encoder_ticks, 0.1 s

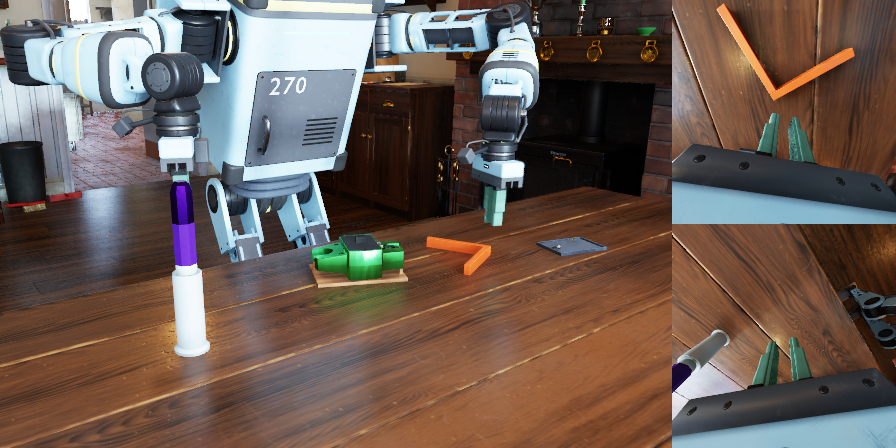R joints 86 77 -72 111 -98 85 -32, 417 -429 153, 0 0 -100, -90 43 0, 17. L joints 117 26 -125 86 98 -58 130, 529 170 71, 0 -1 -100, -96 28 0, 15. Torso joints 449. Base. Camera 1346 -773 405, -79 54 -28, 57 82 0
3026,2928,1227,3307,938,3016,1684,17,3376,2342,630,3030,3163,1387,3528,15,449,0,0,2048

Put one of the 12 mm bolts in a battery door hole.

3027,2928,1227,3306,939,3016,1683,17,3362,2394,635,2995,3167,1381,3478,15,449,0,0,2048
